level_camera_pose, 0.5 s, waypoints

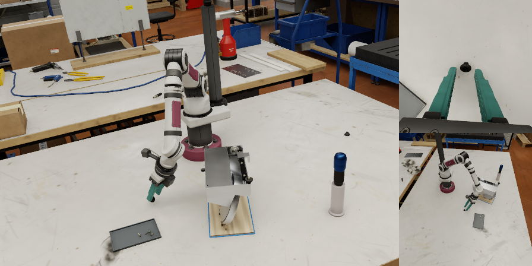R -235 782 1123, -40 87 31, 61 0 79, 32. Camera 818, -4 45 89, 99 10 0
R441696531460587531561500579032

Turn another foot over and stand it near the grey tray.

R439700533460587530560500580032
